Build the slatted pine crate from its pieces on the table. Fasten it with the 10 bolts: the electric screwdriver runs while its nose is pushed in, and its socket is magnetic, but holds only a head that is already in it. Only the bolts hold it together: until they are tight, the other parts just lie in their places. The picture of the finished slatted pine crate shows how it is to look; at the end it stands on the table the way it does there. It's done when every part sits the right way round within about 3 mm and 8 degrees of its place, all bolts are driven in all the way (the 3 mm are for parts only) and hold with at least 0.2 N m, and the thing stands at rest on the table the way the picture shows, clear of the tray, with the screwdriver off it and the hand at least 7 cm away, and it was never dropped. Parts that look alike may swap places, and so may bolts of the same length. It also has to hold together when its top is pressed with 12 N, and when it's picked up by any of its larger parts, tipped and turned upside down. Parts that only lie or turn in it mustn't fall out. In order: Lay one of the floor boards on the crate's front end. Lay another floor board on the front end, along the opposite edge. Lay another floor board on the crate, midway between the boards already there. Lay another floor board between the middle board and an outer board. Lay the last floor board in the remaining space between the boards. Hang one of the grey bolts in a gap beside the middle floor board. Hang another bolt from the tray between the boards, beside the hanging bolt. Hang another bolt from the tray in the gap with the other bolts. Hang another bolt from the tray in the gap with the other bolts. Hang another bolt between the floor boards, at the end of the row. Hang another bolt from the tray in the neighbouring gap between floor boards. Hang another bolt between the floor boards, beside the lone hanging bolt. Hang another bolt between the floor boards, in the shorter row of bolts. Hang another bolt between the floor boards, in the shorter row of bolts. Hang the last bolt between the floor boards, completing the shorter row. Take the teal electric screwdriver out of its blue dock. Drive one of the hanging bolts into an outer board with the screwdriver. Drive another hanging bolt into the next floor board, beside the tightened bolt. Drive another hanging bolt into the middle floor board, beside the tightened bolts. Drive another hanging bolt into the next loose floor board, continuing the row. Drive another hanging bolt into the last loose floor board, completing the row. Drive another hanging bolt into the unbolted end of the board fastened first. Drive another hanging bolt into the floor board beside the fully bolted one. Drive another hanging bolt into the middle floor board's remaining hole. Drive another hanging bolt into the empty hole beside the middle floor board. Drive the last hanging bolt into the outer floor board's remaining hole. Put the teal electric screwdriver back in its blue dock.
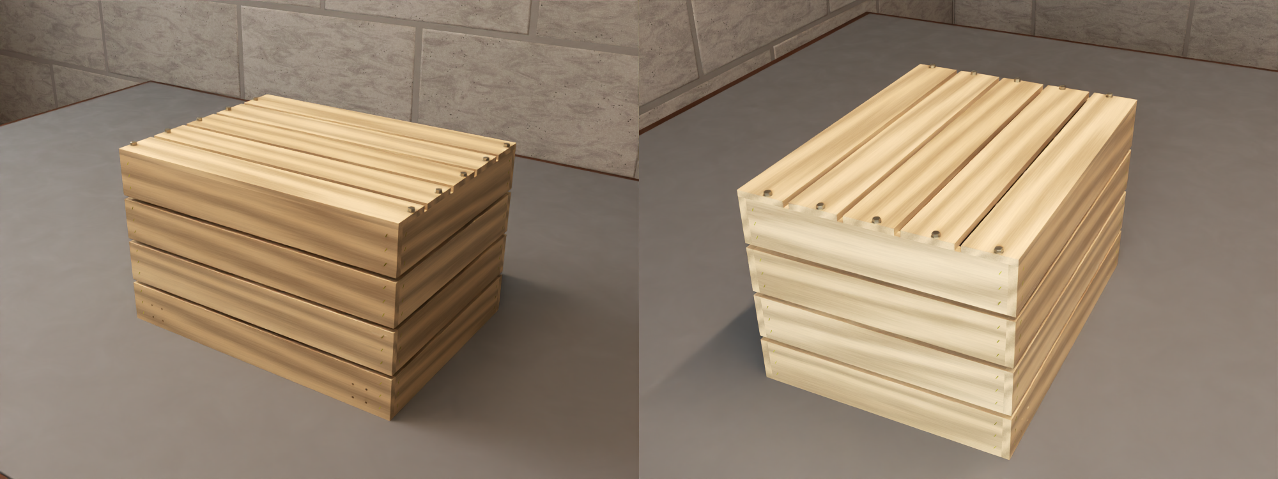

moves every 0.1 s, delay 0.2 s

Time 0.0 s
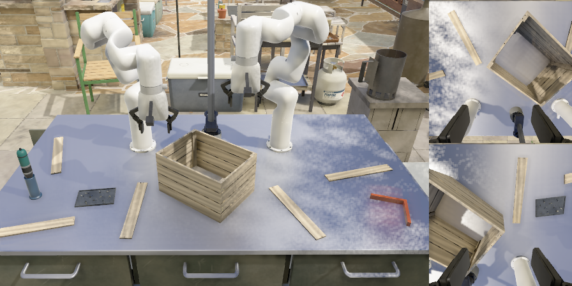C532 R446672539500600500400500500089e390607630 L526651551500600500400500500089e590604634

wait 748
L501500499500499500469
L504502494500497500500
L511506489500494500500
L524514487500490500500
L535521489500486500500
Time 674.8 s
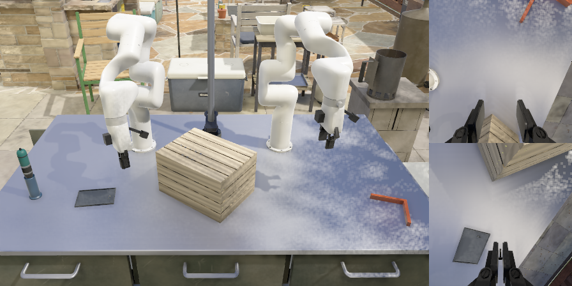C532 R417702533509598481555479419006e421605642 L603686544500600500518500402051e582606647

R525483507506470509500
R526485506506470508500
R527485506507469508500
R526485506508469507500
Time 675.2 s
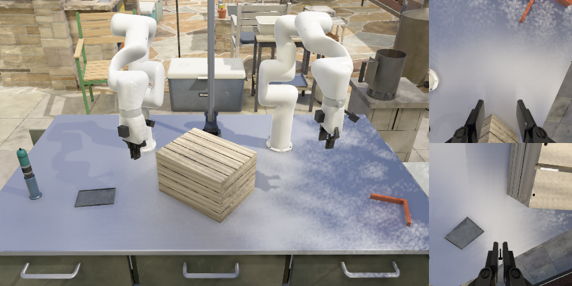C532 R428694536500599490587495451006e421606645 L603686544500600500518500402051e582606647

R527486507509469506500
R528486507509469506500
R529487506509469505500
R531489506510469504500
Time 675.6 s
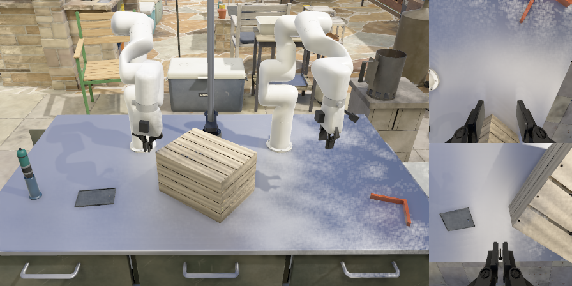C532 R439687539492600499600508496006e419605642 L603686544500600500518500402051e582606647

R531490507511470504500
R532492507512469503500
R529499507512471502500
R526508507512472502500
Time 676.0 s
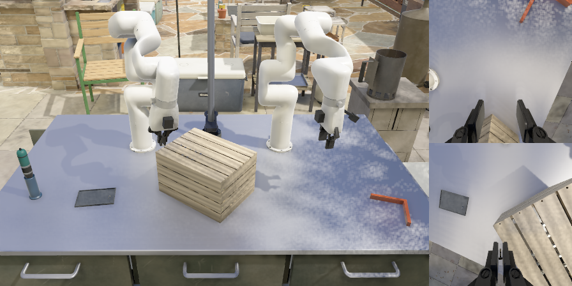C532 R453682542484598508589511544006e419604634 L603686544500600500518500402051e582606647

R518515505511475501500
R509518501510480501500
R503517500506488500500
R502510500
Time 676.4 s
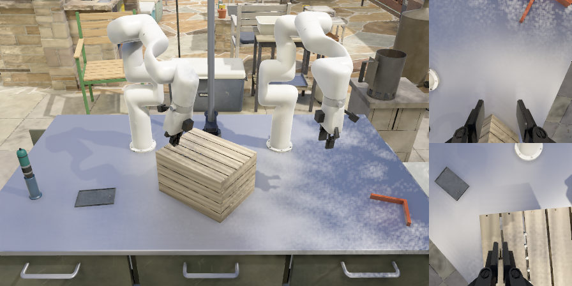C532 R462686544477596517565503576006e420604622 L603686544500600500518500402051e582606647

R500505499
hold
R500500500
hold
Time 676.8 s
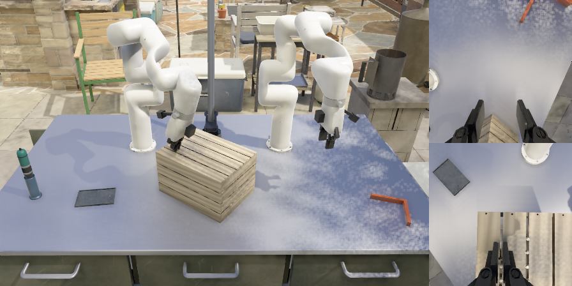C532 R462690544475595518559500581006e420604618 L603686544500600500518500402051e582606647

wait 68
R500504500
R500508501
R500508502
hold
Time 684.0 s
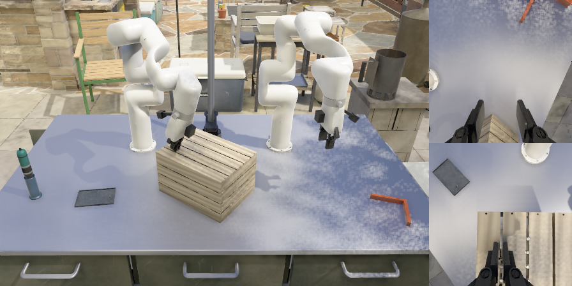C532 R462691544476595518559500581006e420604618 L603686544500600500518500402051e582606647

R500501500
R500502501500500500505
hold
hold
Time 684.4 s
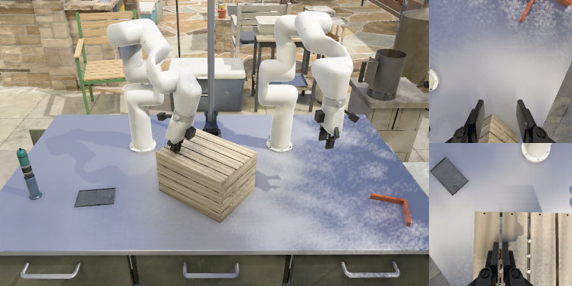C532 R462693544476595518559500581006e420604618 L603686544500600500518500402051e582606647

hold
hold
hold
hold
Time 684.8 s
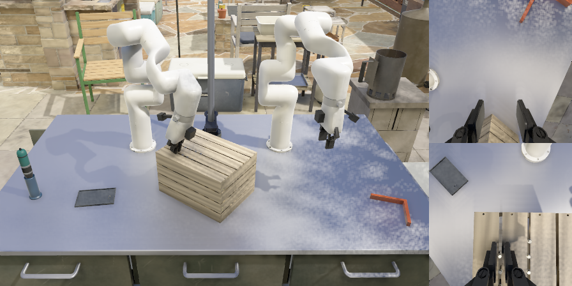C532 R462693544476595518559500581011e420604618 L603686544500600500518500402051e582606647

hold
hold
hold
hold
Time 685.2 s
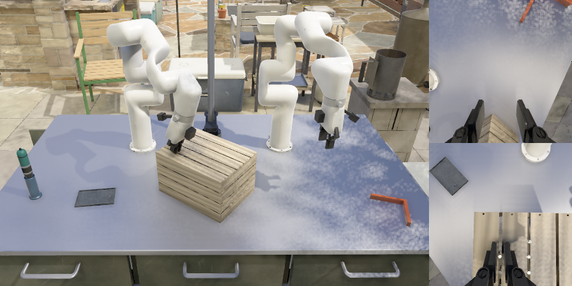C532 R462693544476595518559500581011e420604618 L603686544500600500518500402051e582606647

hold
hold
hold
hold
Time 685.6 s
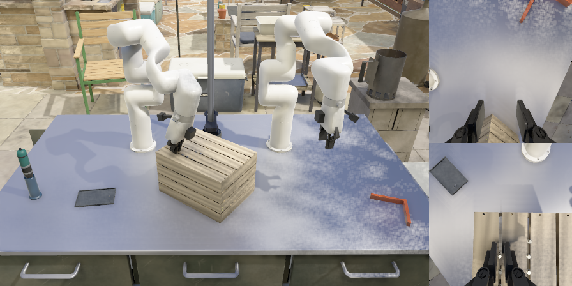C532 R462693544476595518559500581011e420604618 L603686544500600500518500402051e582606647

hold
hold
hold
hold
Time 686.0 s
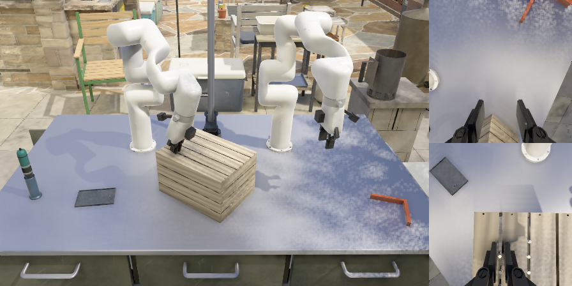C532 R462693544476595518559500581011e420604618 L603686544500600500518500402051e582606647

hold
hold
hold
hold
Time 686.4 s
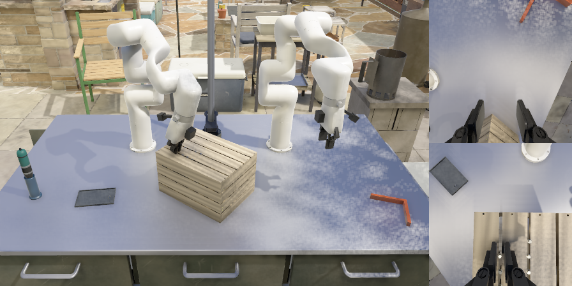C532 R462693544476595518559500581011e420604618 L603686544500600500518500402051e582606647

hold
hold
hold
hold
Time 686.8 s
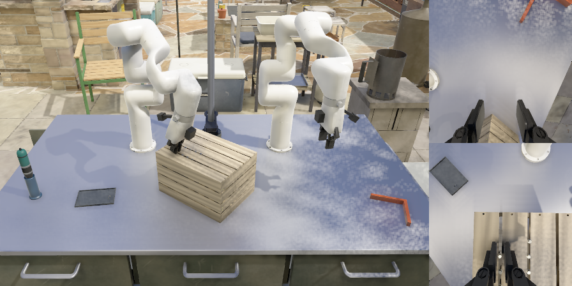C532 R462693544476595518559500581011e420604618 L603686544500600500518500402051e582606647

hold
hold
hold
hold
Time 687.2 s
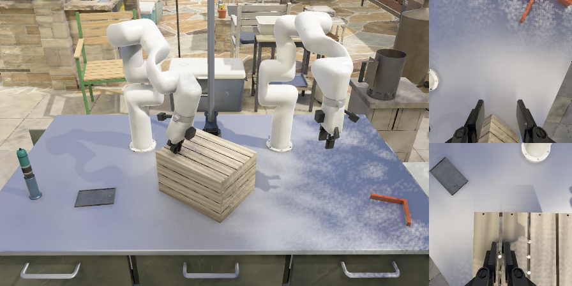C532 R462693544476595518559500581011e420604618 L603686544500600500518500402051e582606647

hold
hold
hold
hold
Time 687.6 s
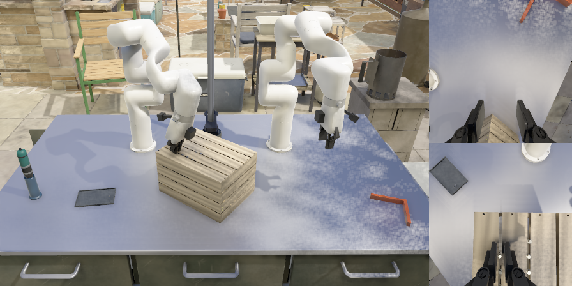C532 R462693544476595518559500581011e420604618 L603686544500600500518500402051e582606647

hold
hold
hold
hold
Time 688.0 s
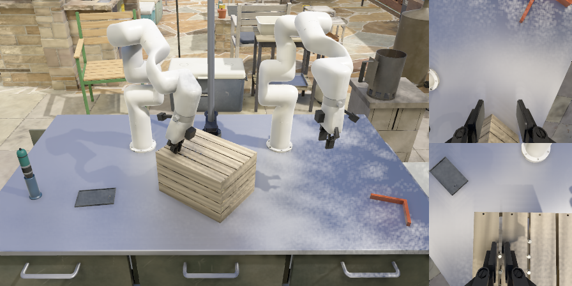C532 R462693544476595518559500581011e420604618 L603686544500600500518500402051e582606647

hold
hold
hold
hold
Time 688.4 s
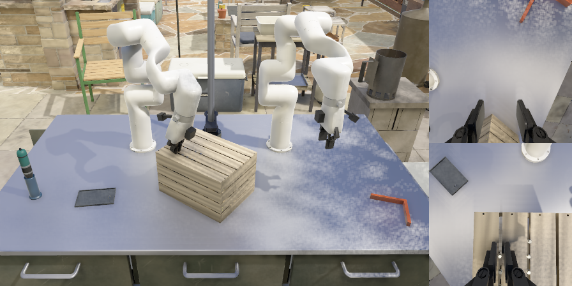C532 R462693544476595518559500581011e420604618 L603686544500600500518500402051e582606647

hold
hold
hold
hold
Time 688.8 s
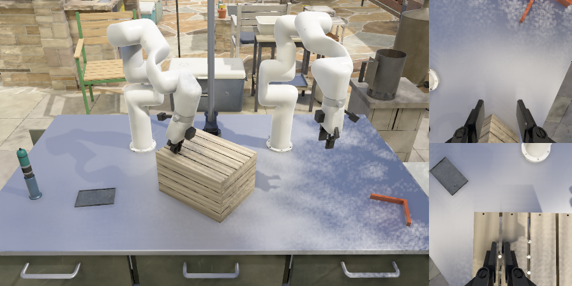C532 R462693544476595518559500581011e420604618 L603686544500600500518500402051e582606647

hold
hold
hold
hold
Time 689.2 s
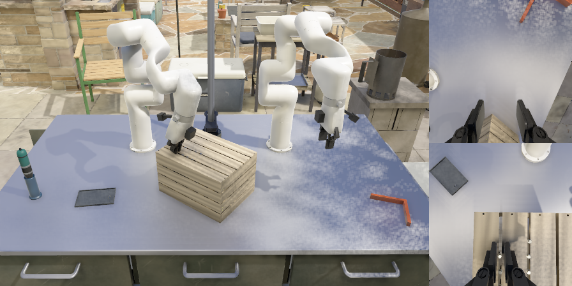C532 R462693544476595518559500581011e420604618 L603686544500600500518500402051e582606647

hold
hold
hold
hold
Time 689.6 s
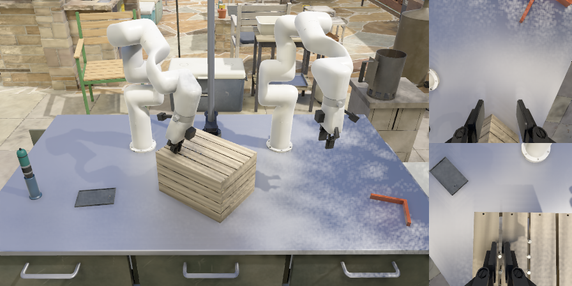C532 R462693544476595518559500581011e420604618 L603686544500600500518500402051e582606647

hold
hold
hold
hold
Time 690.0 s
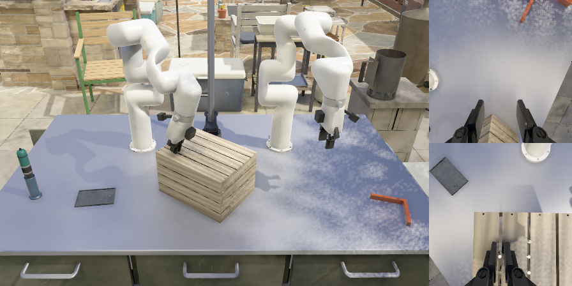C532 R462693544476595518559500581011e420604618 L603686544500600500518500402051e582606647

hold
hold
hold
hold
